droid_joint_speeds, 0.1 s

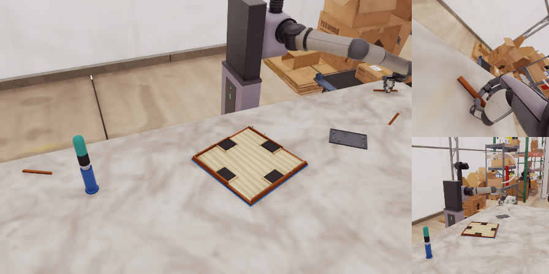R joints 106 64 45 67 -28 -57 -89, 513 -354 6, 0 2 -100, 44 90 1, 0, tips 15 30 90, 15 48 91, 5 37 53, -8 36 47. Torso joints 663. Base. Camera -851 -1488 914, 27 74 -61, 94 -35 0

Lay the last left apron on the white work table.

[-0.03, 0.00, 0.00, -0.01, 0.02, 0.02, -0.03, 0.99, 0.000, 0.000, 0.000, 0.000, 0.000, 0.000, 0.000, 0.000, 0.000, 0.000, 0.000, 0.000, 0.000, 0.000, 0.000, 0.00]
